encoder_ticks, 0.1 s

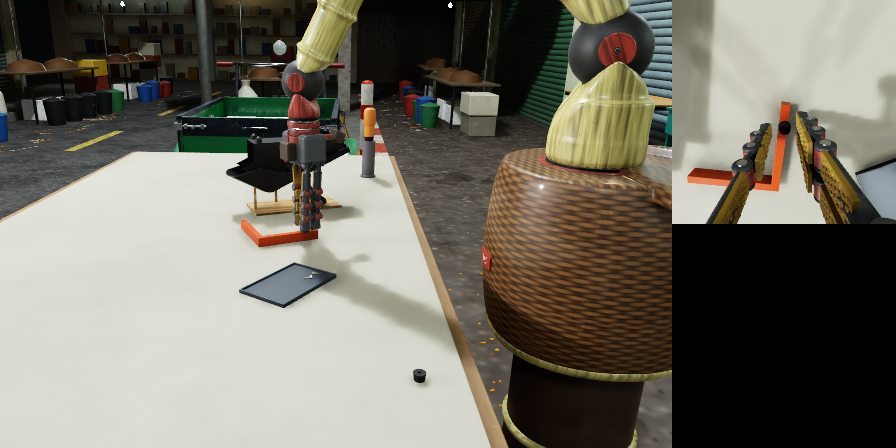R joints 14 25 34 93 1 28 -51, 554 -126 49, -1 0 -100, -59 80 1, 30. Torso joints 222. Base. Camera 461 969 400, 2 -95 -31, -100 -3 1
2205,2329,2440,3108,2055,2364,1473,30,222,0,0,2048

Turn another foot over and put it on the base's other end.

2206,2332,2444,3108,2058,2352,1469,26,222,0,0,2048
